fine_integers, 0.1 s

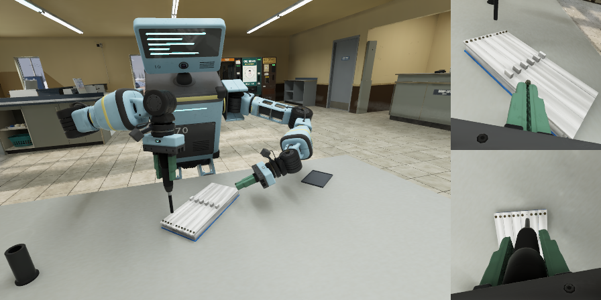R 557 -115 203, 8 -6 -100, -58 -81 0, 34. L 487 132 89, -11 -92 -38, -99 13 -1, 2. Base. Camera 1173 -84 474, -92 23 -32, 25 97 -4
55743,-11451,20279,29584,-9530,1416,3416,48665,13157,8877,13729,-15662,9337,189,0,0,0

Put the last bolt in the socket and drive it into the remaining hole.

54934,-10414,20979,29590,-9527,1415,22,48963,10828,9085,11962,-15736,8888,0,2,0,1
